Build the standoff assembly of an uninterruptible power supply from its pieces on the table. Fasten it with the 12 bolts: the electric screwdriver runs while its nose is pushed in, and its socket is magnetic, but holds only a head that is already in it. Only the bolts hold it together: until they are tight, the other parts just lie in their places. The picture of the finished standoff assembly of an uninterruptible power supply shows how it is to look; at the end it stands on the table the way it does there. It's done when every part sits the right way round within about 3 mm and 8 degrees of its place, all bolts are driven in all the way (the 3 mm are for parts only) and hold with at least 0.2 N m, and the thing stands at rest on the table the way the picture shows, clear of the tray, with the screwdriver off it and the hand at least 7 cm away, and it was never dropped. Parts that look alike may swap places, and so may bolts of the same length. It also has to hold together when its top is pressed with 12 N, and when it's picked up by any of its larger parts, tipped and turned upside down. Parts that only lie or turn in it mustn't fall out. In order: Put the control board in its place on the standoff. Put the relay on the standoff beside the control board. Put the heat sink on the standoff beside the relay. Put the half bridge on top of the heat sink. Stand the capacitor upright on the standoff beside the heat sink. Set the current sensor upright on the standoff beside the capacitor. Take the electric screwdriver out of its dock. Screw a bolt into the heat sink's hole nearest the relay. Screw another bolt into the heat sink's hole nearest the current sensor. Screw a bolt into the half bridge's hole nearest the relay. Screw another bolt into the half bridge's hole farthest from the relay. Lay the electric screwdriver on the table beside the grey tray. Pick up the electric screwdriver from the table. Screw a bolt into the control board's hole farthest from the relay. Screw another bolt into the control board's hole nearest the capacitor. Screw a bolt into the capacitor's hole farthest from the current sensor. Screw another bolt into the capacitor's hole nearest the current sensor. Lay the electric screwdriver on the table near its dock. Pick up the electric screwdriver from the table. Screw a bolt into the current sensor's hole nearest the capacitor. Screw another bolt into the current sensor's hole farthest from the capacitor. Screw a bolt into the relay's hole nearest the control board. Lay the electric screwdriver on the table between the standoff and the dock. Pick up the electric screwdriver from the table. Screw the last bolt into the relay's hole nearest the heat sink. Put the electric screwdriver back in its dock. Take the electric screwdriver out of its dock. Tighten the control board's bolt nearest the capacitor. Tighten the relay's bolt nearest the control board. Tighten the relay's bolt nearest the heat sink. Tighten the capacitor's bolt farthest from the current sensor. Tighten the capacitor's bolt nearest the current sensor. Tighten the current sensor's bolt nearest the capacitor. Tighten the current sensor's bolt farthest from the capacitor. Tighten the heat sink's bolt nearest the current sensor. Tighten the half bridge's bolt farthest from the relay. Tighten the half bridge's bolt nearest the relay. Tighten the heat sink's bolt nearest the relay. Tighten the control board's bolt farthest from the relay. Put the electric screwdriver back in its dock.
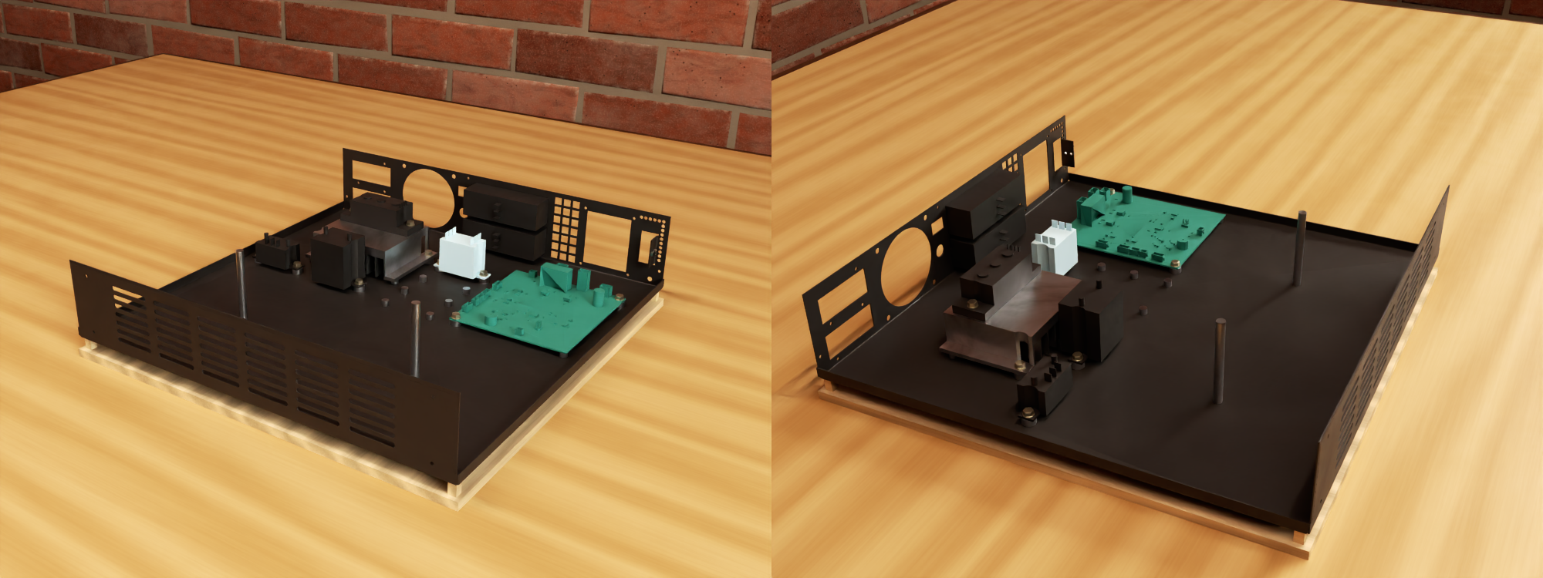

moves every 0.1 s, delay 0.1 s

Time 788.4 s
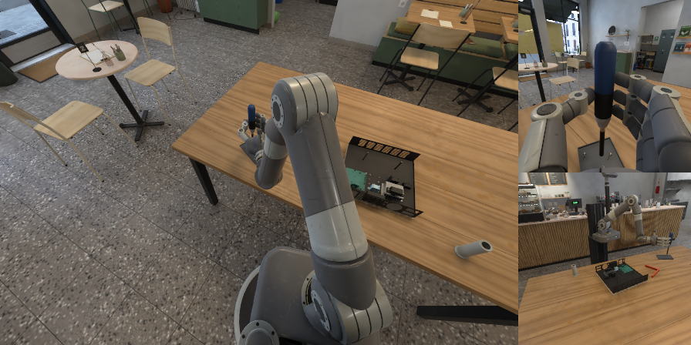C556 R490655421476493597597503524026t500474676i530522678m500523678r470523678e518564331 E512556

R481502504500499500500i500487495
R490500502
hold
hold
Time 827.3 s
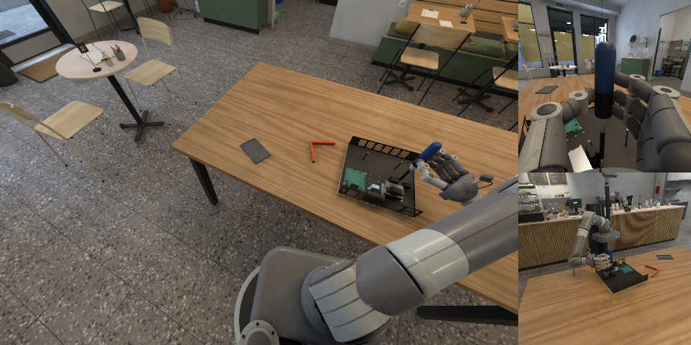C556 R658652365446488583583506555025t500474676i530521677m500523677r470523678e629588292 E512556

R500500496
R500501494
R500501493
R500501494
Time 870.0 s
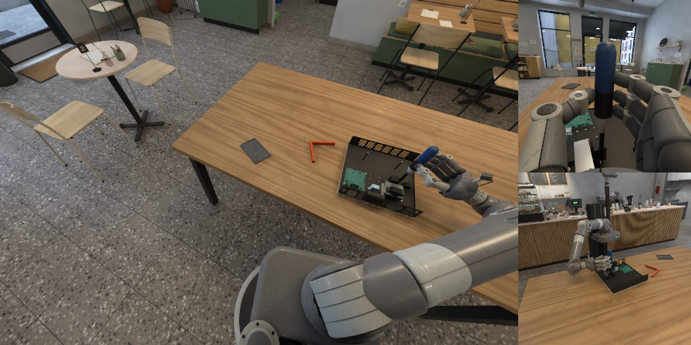C556 R657655363427484566567503575025t500474676i530522677m500523677r470523678e637605283 E512556

hold
hold
hold
hold
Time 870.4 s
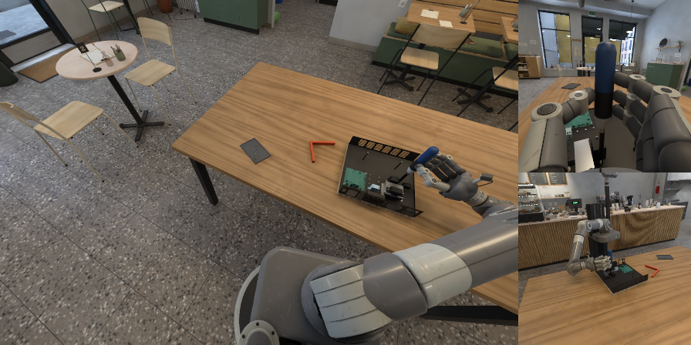C556 R657655363427484566567503574025t500474676i530522677m500523677r470523678e637605283 E512556

hold
hold
hold
hold
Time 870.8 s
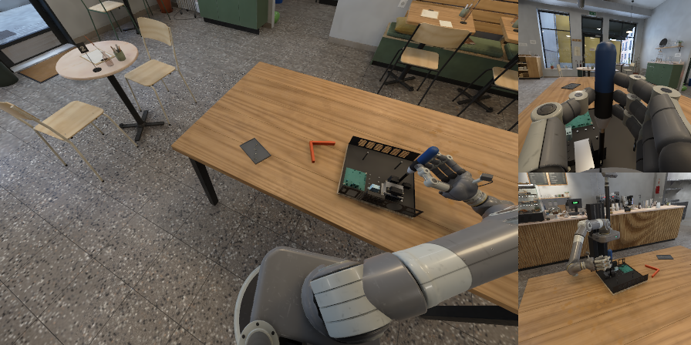C556 R657655363427484566567503574025t500474676i530522677m500523677r470523678e637605283 E512556

hold
hold
hold
hold
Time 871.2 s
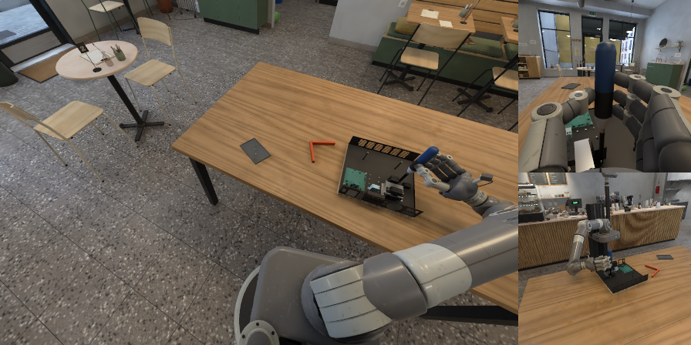C556 R657655363427484566567503574025t500474676i530522677m500523677r470523678e637605283 E512556

hold
hold
R500500500
R500498501r500486495
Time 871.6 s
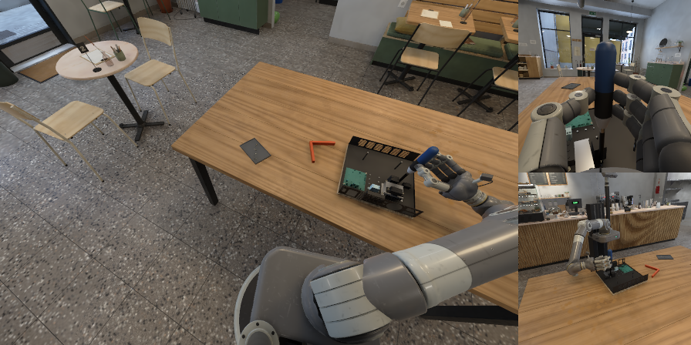C556 R657655363427484566567503574025t500474676i530522677m500523677r470523678e637605283 E512556

R500497501
hold
hold
R500500500
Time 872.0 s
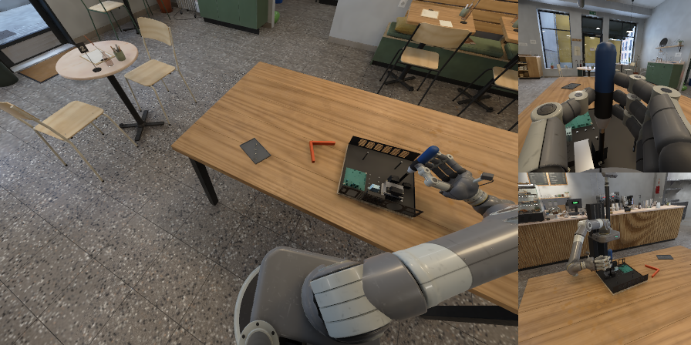C556 R657655363427485566567503575025t500474676i530522677m500523677r470523678e637605283 E512556

R500501500
R499502500
hold
hold
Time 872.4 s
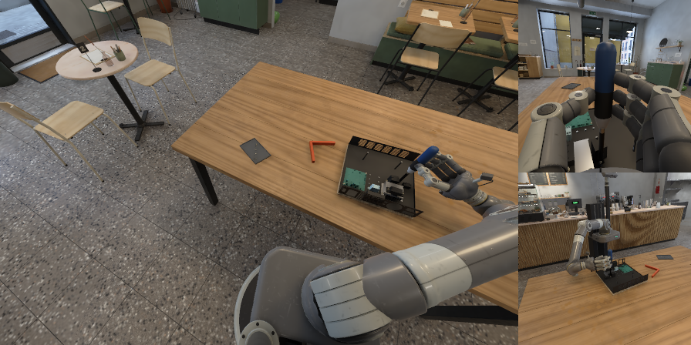C556 R657655363427484566567503575025t500474676i530522677m500523677r470523678e637605283 E512556

R500501500
hold
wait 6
R500501500
hold
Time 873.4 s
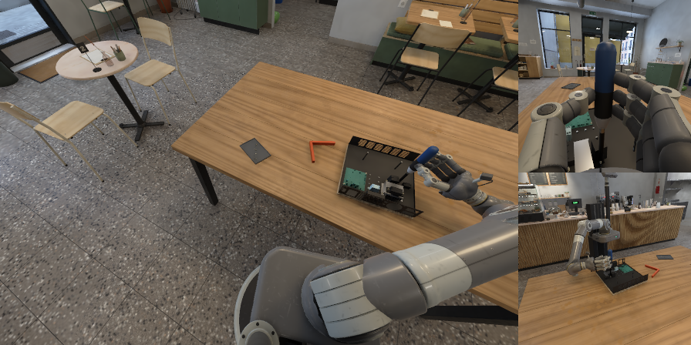C556 R657655363427484566567503575025t500474676i530522677m500523677r470523678e637605284 E512556

hold
hold
hold
hold
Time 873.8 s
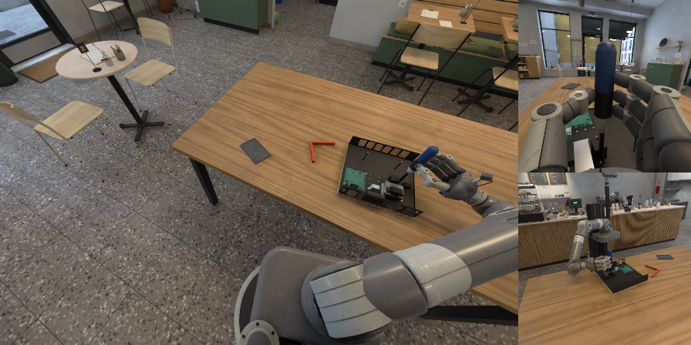C556 R657655363427484566567503575025t500474676i530522677m500523677r470523678e637605284 E512556

R500499500
R499498501
R499498501
hold
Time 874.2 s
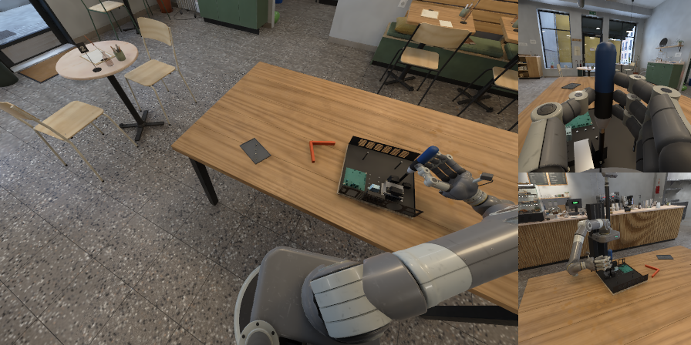C556 R657655363427485566567503575025t500474676i530522677m500523677r470523678e637605283 E512556

R500499500
R500501500
R500502500
R500502500
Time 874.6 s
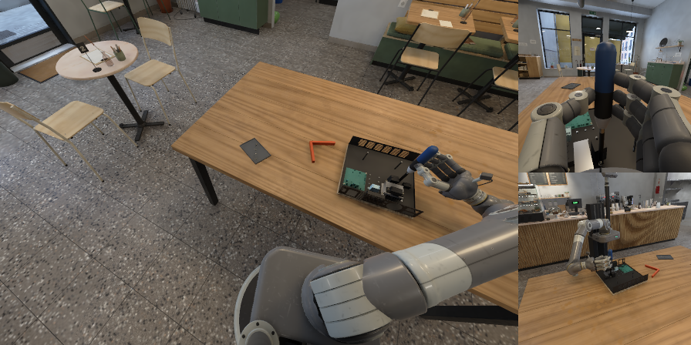C556 R657655364427484566567503575025t500474676i530522677m500523677r470523678e637605284 E512556

Rm500486495
R500502500
hold
hold
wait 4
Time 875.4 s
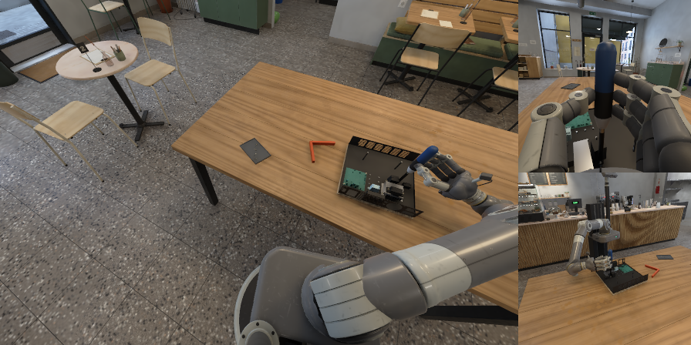C556 R657655364427484566567503575026t500474676i530522677m500523677r470523678e637605284 E512556

hold
hold
hold
hold
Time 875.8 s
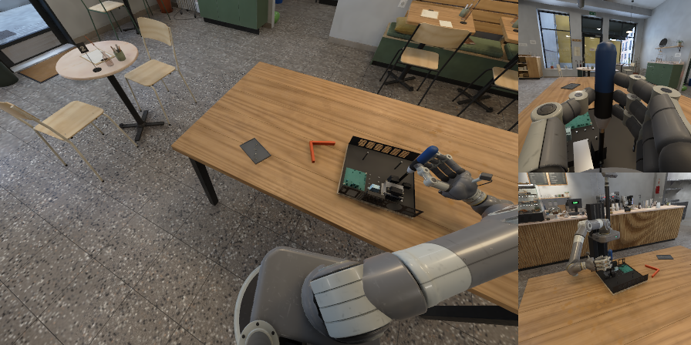C556 R657655364427484566567503575026t500474676i530522677m500523677r470523678e637606284 E512556

hold
hold
hold
R499501499
R499499498
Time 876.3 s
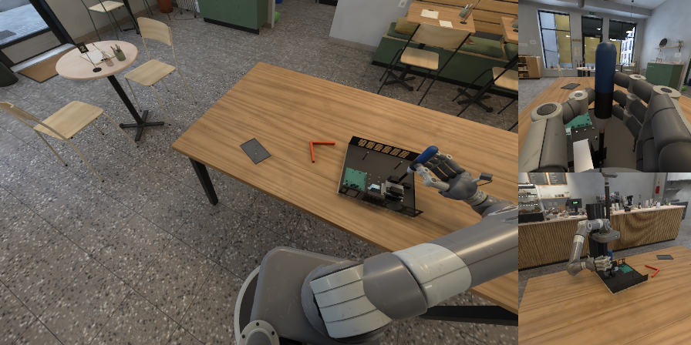C556 R657655364427484566567503574025t500474676i530522677m500523677r470523678e637605284 E512556

R500497498
hold
hold
R499500500
R499501500
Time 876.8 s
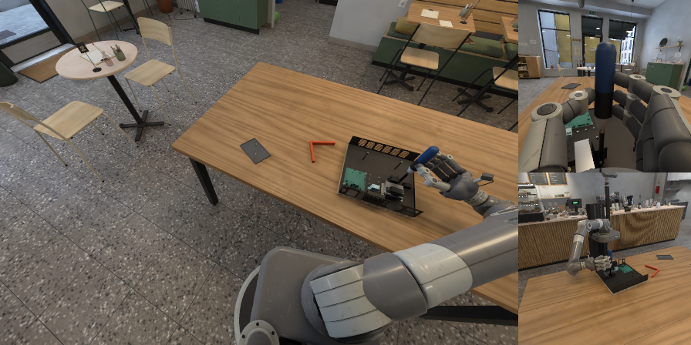C556 R657655363427485566567503575025t500474676i530522677m500523677r470523678e637605283 E512556

R500502500
R500502501
hold
Rr500487496
